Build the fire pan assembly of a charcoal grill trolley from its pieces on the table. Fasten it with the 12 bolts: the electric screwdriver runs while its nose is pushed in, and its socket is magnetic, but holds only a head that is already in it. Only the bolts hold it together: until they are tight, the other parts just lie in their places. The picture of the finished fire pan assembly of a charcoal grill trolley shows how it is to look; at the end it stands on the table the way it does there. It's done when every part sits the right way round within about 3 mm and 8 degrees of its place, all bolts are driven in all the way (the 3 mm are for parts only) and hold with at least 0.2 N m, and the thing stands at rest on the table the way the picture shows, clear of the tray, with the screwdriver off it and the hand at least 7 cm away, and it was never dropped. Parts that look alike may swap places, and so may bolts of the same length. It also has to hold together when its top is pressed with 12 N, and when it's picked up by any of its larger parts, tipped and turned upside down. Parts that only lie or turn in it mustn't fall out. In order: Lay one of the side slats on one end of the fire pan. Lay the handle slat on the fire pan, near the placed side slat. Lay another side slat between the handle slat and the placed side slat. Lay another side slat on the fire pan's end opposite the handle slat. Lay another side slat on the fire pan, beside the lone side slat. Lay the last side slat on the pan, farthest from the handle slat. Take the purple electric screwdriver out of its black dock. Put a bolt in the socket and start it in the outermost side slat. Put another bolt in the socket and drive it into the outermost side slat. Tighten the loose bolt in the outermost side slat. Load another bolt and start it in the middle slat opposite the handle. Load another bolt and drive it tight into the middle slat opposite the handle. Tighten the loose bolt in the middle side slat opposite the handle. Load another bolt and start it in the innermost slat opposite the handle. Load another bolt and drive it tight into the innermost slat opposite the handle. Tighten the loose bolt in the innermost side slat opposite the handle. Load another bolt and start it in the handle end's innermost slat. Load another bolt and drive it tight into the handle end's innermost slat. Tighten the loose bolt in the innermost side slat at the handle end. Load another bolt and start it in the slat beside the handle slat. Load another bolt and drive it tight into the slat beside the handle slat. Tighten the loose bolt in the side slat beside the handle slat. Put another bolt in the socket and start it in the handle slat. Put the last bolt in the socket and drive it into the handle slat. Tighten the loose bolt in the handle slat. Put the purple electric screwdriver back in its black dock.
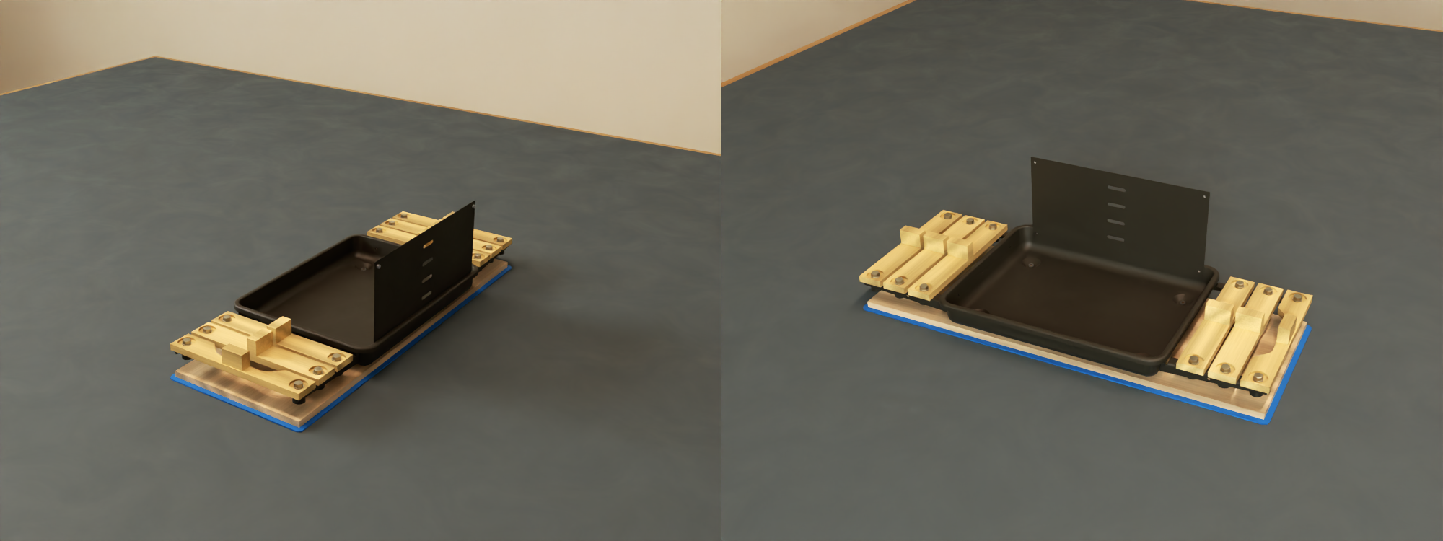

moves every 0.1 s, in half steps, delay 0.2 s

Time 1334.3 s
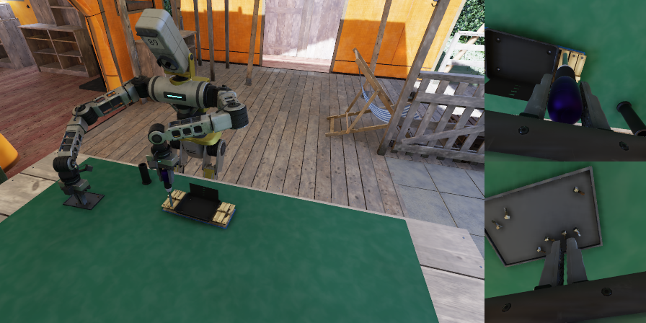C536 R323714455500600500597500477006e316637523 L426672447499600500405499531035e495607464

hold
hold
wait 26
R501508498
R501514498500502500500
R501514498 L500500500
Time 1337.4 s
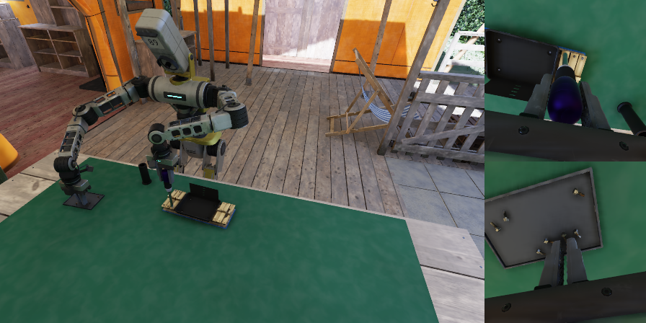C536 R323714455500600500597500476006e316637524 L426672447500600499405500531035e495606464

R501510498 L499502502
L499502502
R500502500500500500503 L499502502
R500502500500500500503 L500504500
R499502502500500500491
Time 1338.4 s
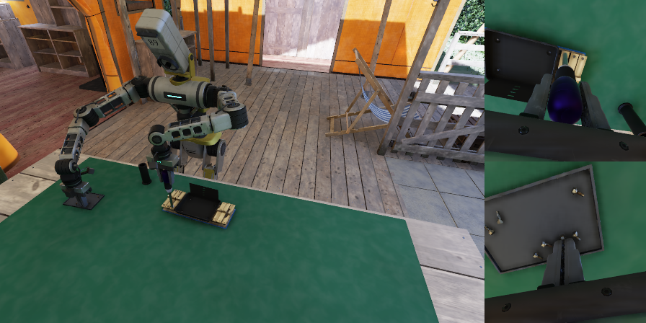C536 R323717454500600500597500475002e317639523 L426673447500600499405500530035e495606464

hold
hold
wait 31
L499500502
L499504502
L499504502
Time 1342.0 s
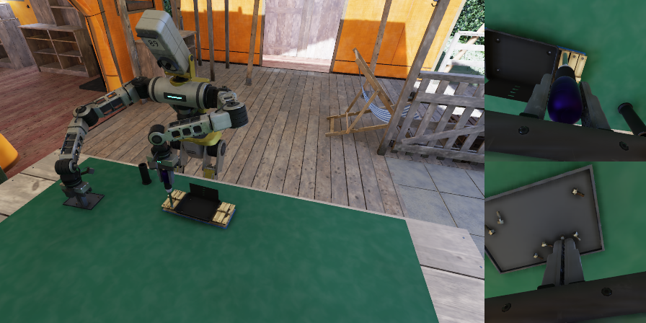C536 R323717454500600500597500475002e317638523 L426673447500600499405500531035e495606464

L497502501
L496502502
hold
hold
L500500500
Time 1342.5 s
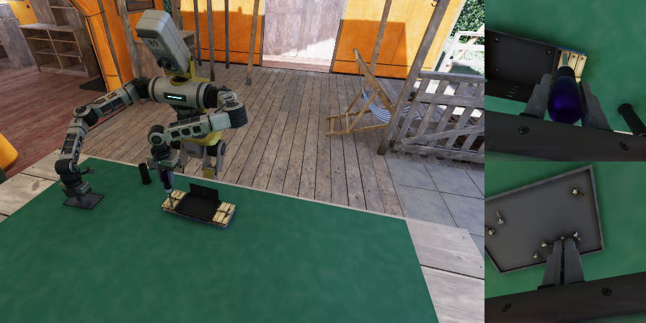C536 R323717454500600500597500475002e317638523 L425674447500600499405501530035e494606464

hold
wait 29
R500490500500502500500 L500502500
R500474500499504497500 L501506498
R510458499503516488500 L501510498
R527452498506534475500 L500514500
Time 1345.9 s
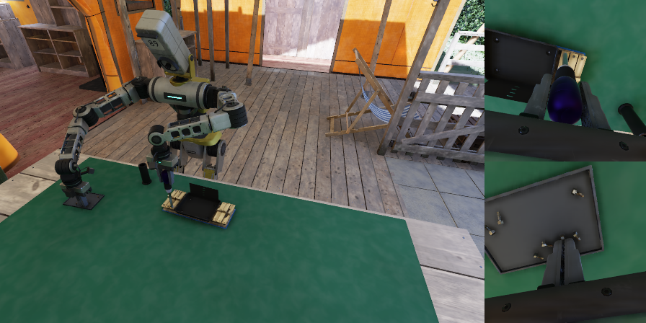C536 R323716455500600500597500475002e317638523 L425674447500600499405500531035e494606464

R542460501509548468500
R554472501514554464500
R561480501519556462500
R567484500522554462500
R568488501525552464500 L502510501
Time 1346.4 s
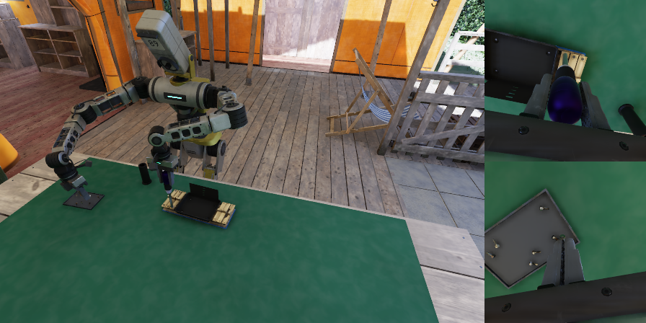C536 R331706455523597502581482444002e315636524 L425675447500600499405501531035e494607464

R570490502530550464500
R577492501532548464500
R583494500537546464500
R588492499540544464500 L501510498
R593490499541540465500
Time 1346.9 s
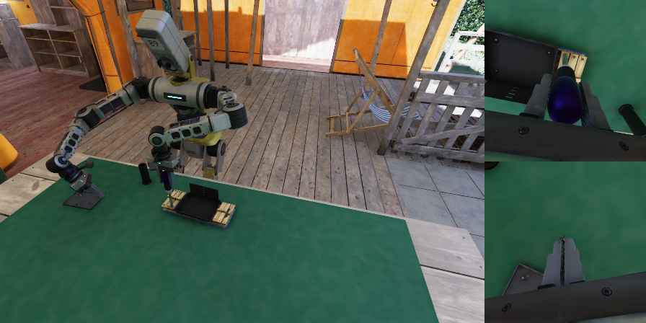C536 R351702455557582505536481409002e318641522 L425675447500600499405500531035e495607464

R593488499537532471500 L500506500
R590488500527522479500 L500500500
R574490499515512488500 L502498501
R552494500 L502500501
R529496502 L500500500
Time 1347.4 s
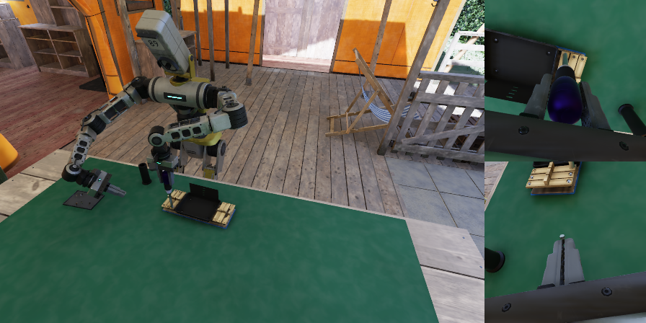C536 R375699455580559507502509400002e324649520 L425674447500600499405500531035e494607464

R511500502
hold
R498500499
hold
hold
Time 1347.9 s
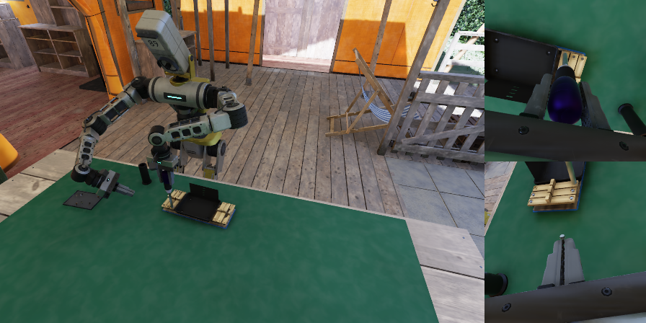C536 R383698455581558506500511401002e325650520 L426674447500600499405500531035e495606464

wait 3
L500496500
L502494501
L500490500
L500488500
L498490499501500498500
L498494499
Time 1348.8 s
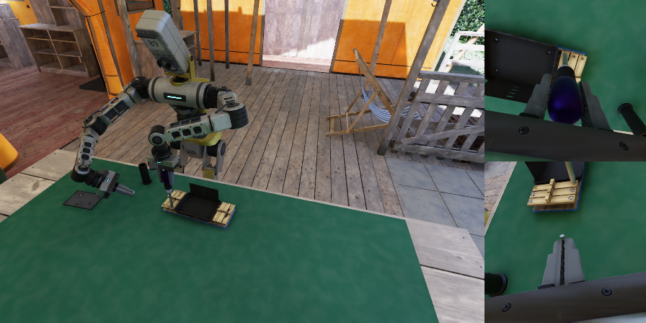C536 R383698454581558506500511401002e325650520 L426674447500600499405500531035e495606464

hold
hold
hold
hold
hold
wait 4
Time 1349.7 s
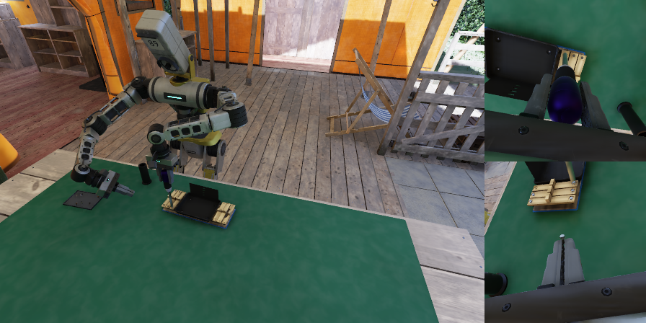C536 R383698455581558506500511401002e325650520 L425672447500600500405500531035e494606464

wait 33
L499488502501500503500
L498476503
L485460502501500513500
L467448500506500525500
L447442502510500537500
L429444507511500542500
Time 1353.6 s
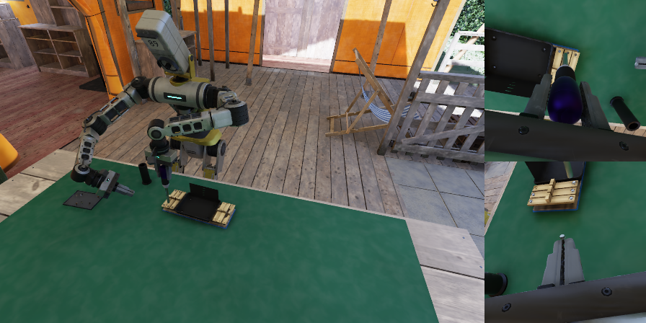C536 R383698455581558506500511401002e325650520 L424668448496600501405496531035e496604465

L425458507509500541500
L430476506507500533500
L447498505505500522500
L465516504
L479522503501500503500
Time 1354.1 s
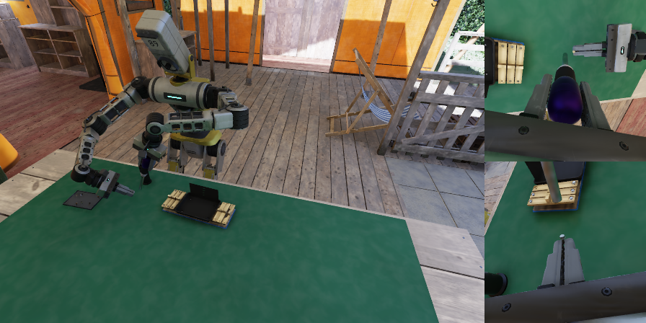C536 R383698455581558506500511401002e325650520 L405656449460591510413459528035e496608464

L486522503
L491516504
R500498500 L496510502
L499504502
L499504502499500502500
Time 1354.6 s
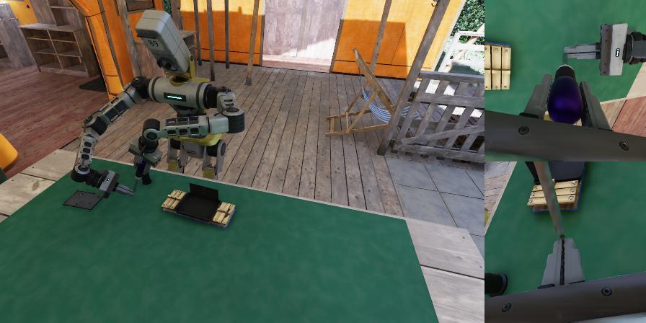C536 R383698455581558506500511401002e325650520 L400661450458590511414457528035e493611463

L499504502
L499504502
hold
hold
hold
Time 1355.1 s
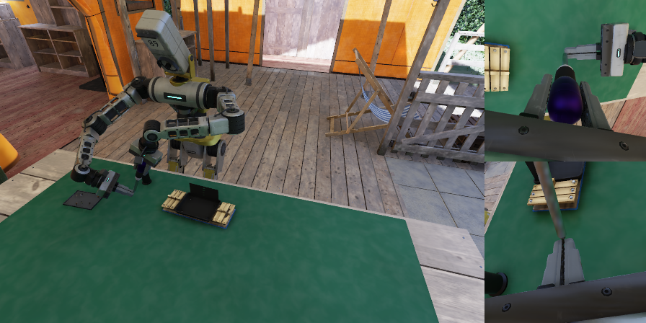C536 R383698455581558506500511401002e325649520 L400662450457590510415456528035e493612463

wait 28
L497502501
L494502501
L492500502
L492500502
L494504501
L497508501
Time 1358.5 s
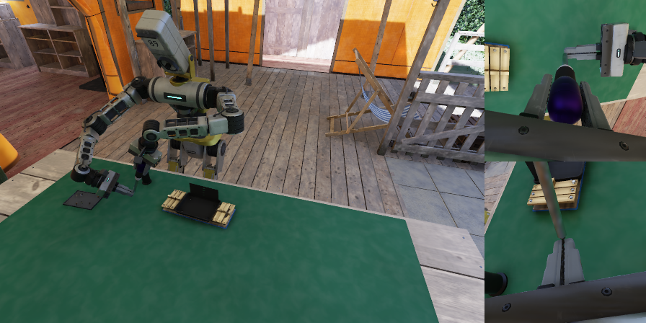C536 R383698455581558507500511401002e325649520 L399662450458590510414457528035e492611463

L496510502
L493510503
hold
L494508501
hold
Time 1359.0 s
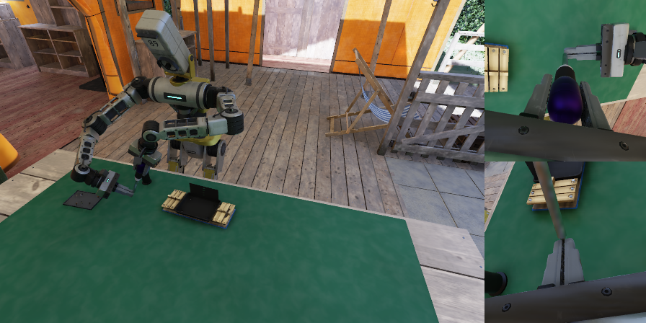C536 R382699455581559506500511401002e325649520 L399663450458590510414457528035e492612463

hold
L497502501
L499498502
hold
L499500502
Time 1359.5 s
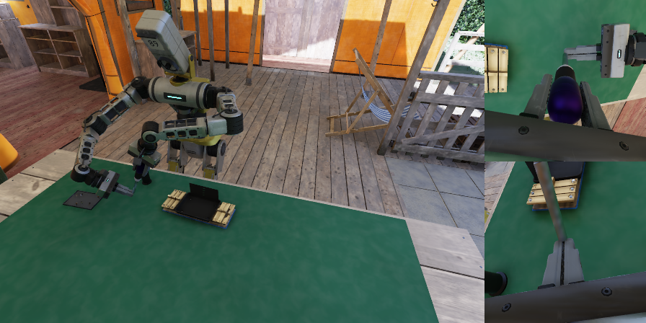C536 R382699455581558506500511401001e325649520 L399664450458590510414457528035e491612463

L497500501
hold
hold
hold
hold
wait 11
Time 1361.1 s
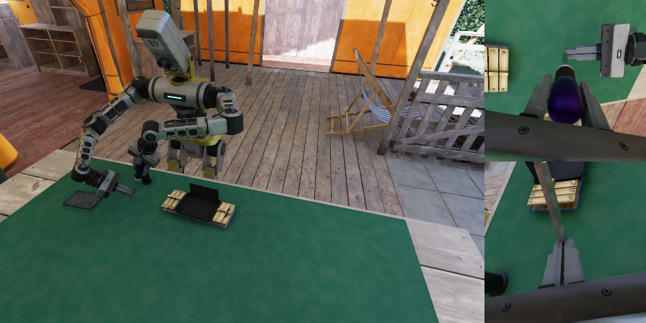C536 R383698454581558506500511401001e325649520 L399663450458590510414457528035e492612463

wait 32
R502500501500500500519
hold
hold
hold
R497502501 L500496500
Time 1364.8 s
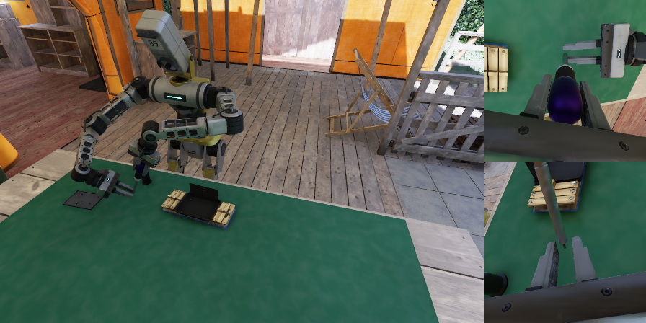C536 R383698454581558506500511401020e325649520 L398663451458590510414457528035e491612463

R486494500 L507484500
R471482498502500501500 L515470498
R456476498508506505500 L528460501499500494500
R448478500518516513490 L542460508497500486500e518462509
R438484508530528524500 L561472527495500478500
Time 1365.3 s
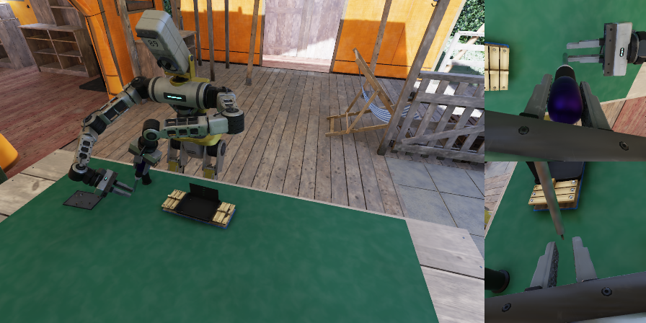C536 R380696454581558507500511401020e324648520 L400660450458590510414457528035e493611463

R430490513541538533500 L577488546493500470500
R425498517543544537500 L582506557494500465500
R424502518540548537500e469454518 L581520559494500465500
R424506518537552535500 L577536558493500467500
R423506517534554536500 L570546554494500472500
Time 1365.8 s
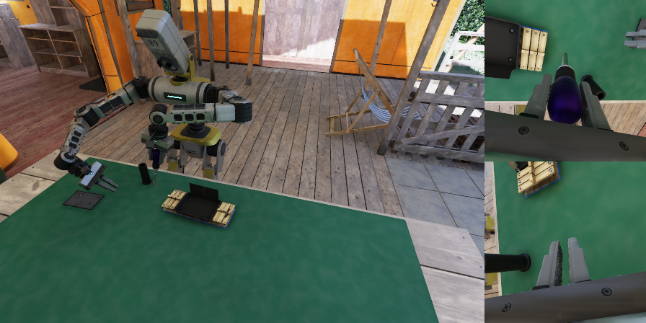C536 R362693457567574505467536413010e316639524 L417655459479598505407479530035e500602467

R423510520531556536500 L549552538497500482500
R423510520527558536500 L528550523499500490500
R423514520522560536500 L512542510
R423516520521560534500 L505530503
R425520521516562534500 L502516501
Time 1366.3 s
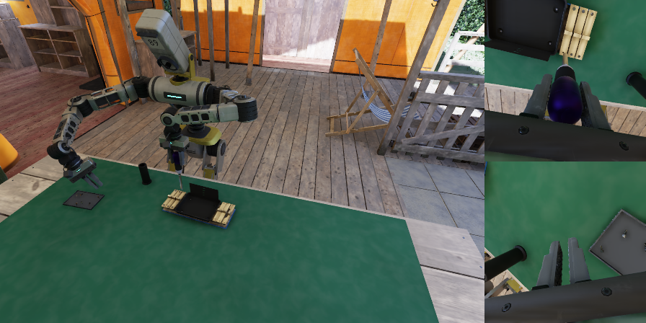C536 R344694462544590503423539451010e309629531 L432666470500600500405500530035e504602468

R427524522512564534500
R426532524507564533500 L500498500
R427538525504560531500
R441546522501542522500e495502511
R458552514500522512500
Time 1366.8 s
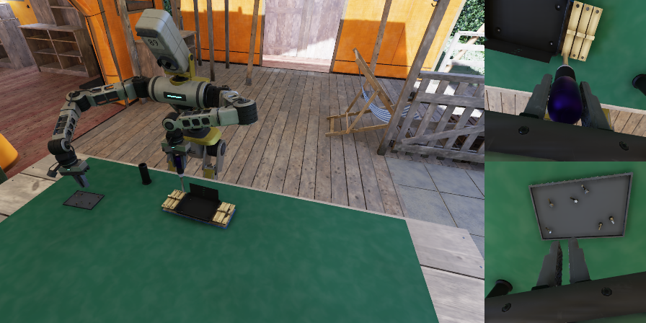C536 R321701469511599501402511516010e305626537 L434672471501600500405501531035e504604467

R478546505
R493536503501502503500
R500518500
R500506500
hold
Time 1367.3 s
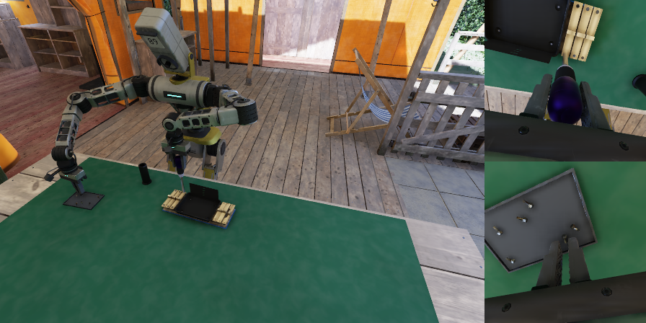C536 R311713472500600500407500536010e306628538 L434672471501600500405501530035e504604467

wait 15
L497498501
hold
hold
L499502502
L499504502
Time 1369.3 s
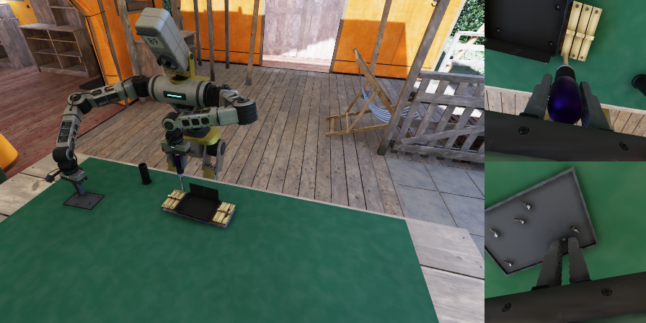C536 R311714472500600500407500536010e306629537 L433672471501600500405501530035e504604467

L500504500
hold
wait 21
L501500498
L503498499
L504498498
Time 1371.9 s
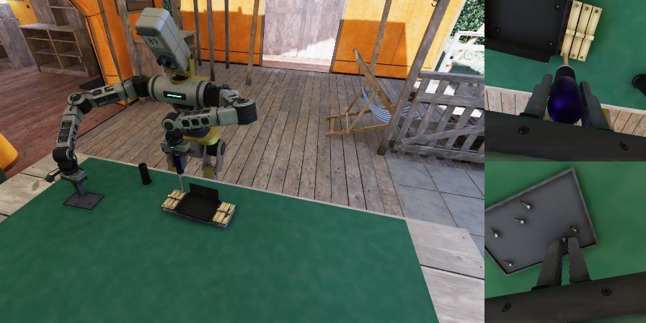C536 R311714472500600500407500536010e306629537 L433672471501600500405501531035e504604467

hold
L502498497
L501498498
L499500502
hold
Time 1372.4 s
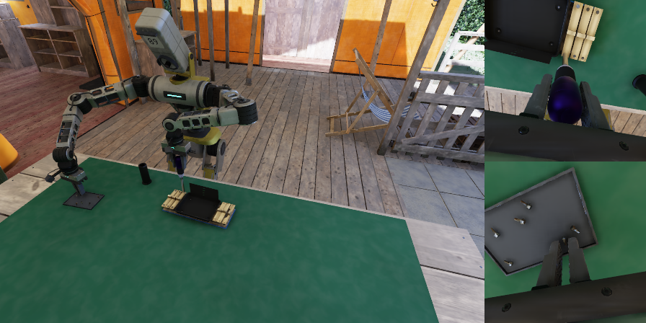C536 R311714472500600500407500536010e306629537 L434672471501600500405501531035e504604467

L496502502
hold
L499502502
hold
hold
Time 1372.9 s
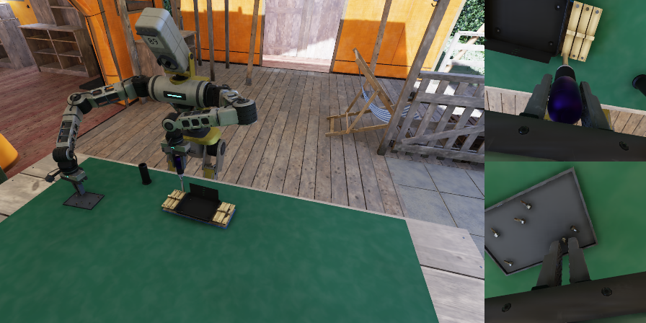C536 R311714472500600500407500536010e306629537 L433673471501600500405501530035e504604467

hold
hold
hold
hold
hold
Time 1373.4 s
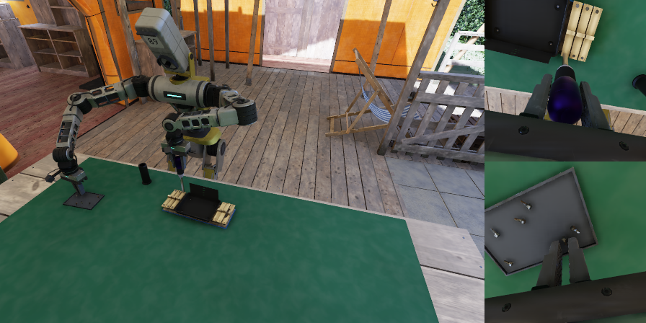C536 R311714472500600500407500536010e306629537 L433673471501600500405501530035e504604467

hold
L500496500
L500494500
hold
hold
hold
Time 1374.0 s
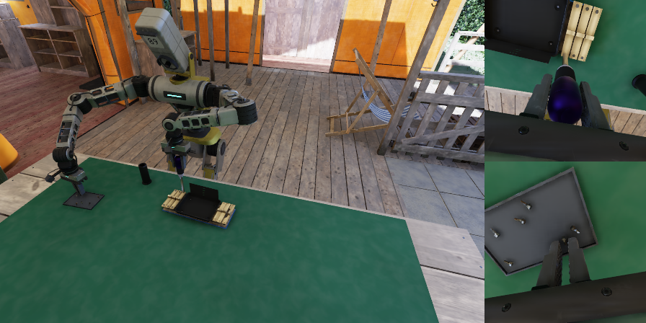C536 R311714472500600500407500536010e306629537 L433672471500600500405501531035e504604467

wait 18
L497498501
hold
L497500501
L502502501
hold
L503502499
hold
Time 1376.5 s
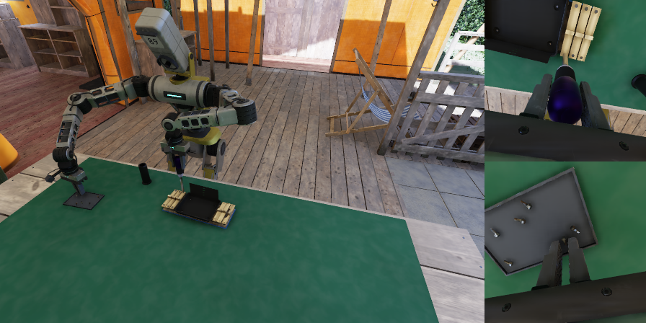C536 R311714472500600500407500536010e306629537 L433672471500600500405501530035e503604467

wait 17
L500500500
L502498501
L503498499
L504498500
L504498500
hold
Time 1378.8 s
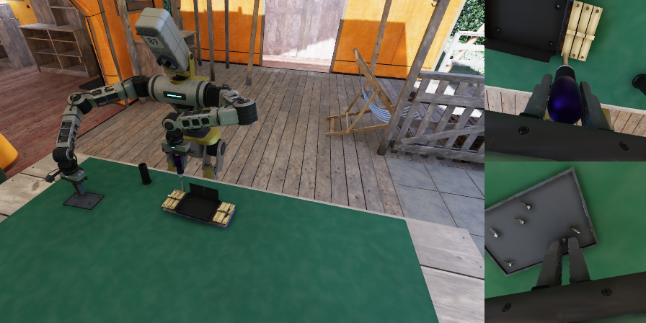C536 R311714472500600500407500536010e306629537 L434672471501600500405501531035e504604467

L498500499
L497502498
L497502498
hold
hold
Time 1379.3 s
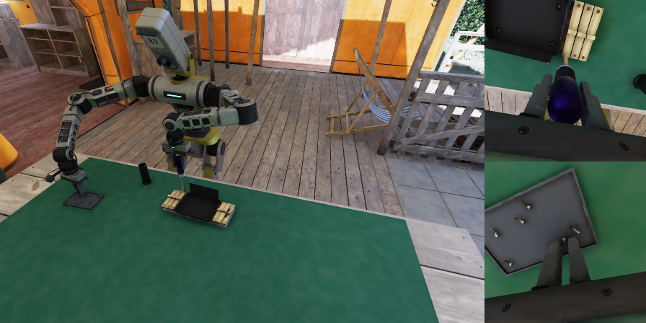C536 R311714472500600500407500536010e306629537 L434672471501600500405501530035e504604467

hold
hold
hold
hold
hold
hold
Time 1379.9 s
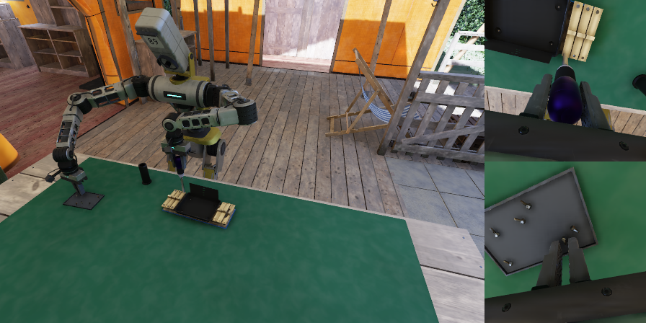C536 R311714472500600500407500536010e306629537 L434672471501600500405501531035e504604467

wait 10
L500500500
L500496500
L500494500
L499492502
L499496502
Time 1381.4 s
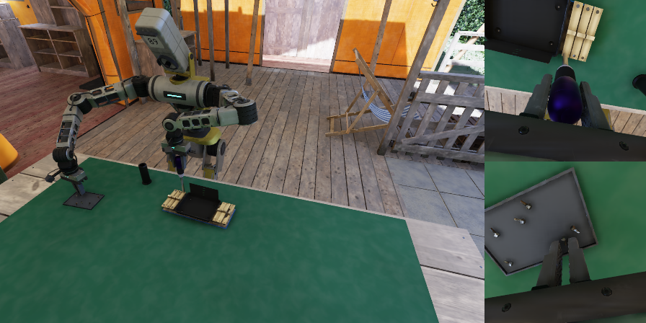C536 R311714472500600500407500536010e306629537 L434672471501600500405501530035e504604467

L497500501
L497502501
L500502500
L502504501
hold
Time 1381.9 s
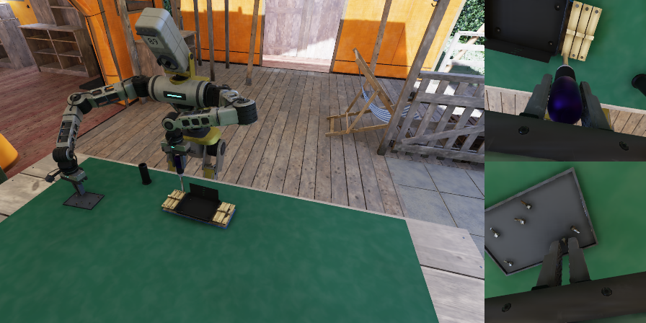C536 R311714472500600500407500536010e306629537 L433672471501600500405501530035e504604467

L500502500
hold
L498502499
hold
hold
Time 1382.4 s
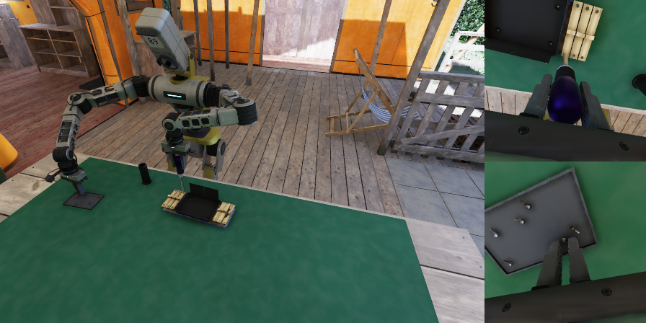C536 R311714472500600500407500536010e306629537 L433672471501600500405501530035e504604467

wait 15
L500500500
L501498503
hold
L500498504
hold
hold
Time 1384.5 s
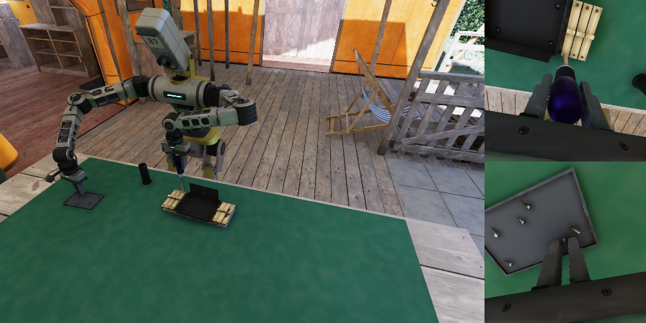C536 R311714472500600500407500536010e306629537 L433672471501600500405501531035e504604467

L498500499
L499502497
hold
L502504497
hold
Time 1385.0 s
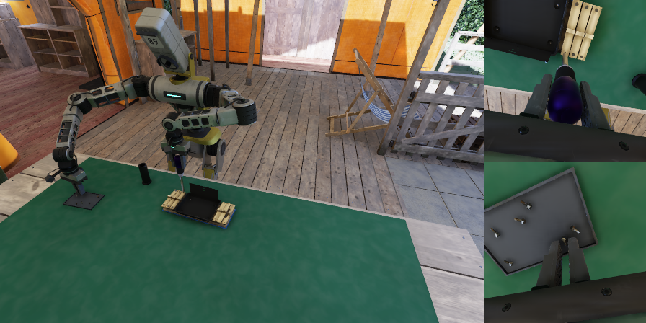C536 R311714472500600500407500536010e306629537 L433672472501600500405501531035e504604467

hold
hold
hold
hold
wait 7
L500502500
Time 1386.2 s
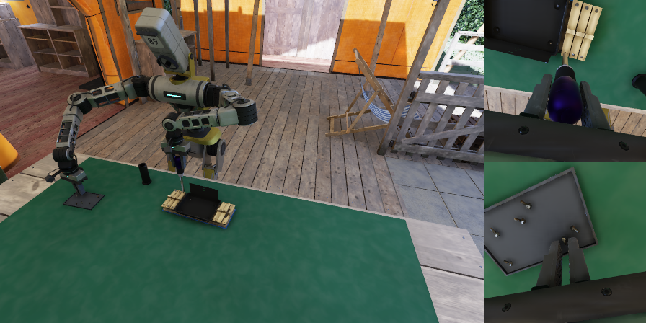C536 R311714472500600500407500536010e306629537 L433672471500600500405500530035e504604467

hold
hold
hold
hold
L500500500
